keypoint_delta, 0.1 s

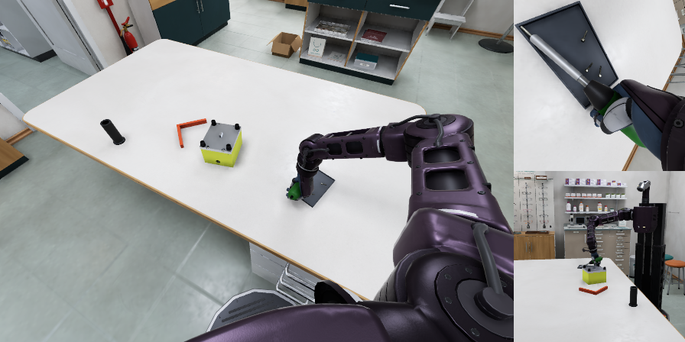R 117 622 367, -60 79 12, 62 55 -56, 0, tips 12 37 100, 18 38 103, 5 28 99, -10 38 102, -24 41 91. Base. Head -18 54. Camera 1409, 0 81 59, 100 0 0

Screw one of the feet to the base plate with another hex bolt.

R501499501499500499499500499t506524487i496471478m501498498r500501500l499498499 B500500500
